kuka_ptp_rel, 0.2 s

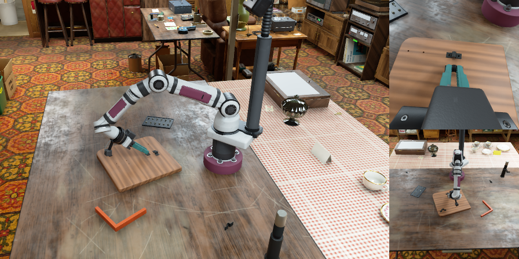R joints 48 61 74 -49 106 132, 176 -292 57, -63 31 -71, 45 89 -1, 10. Camera 1142 506 932, -74 -42 -52, -51 86 3

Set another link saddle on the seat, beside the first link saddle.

PTP_REL {A1 0.26, A2 1.12, A3 -0.25, A4 0.71, A5 -1.16, A6 0.92}
GRIP(6.0)
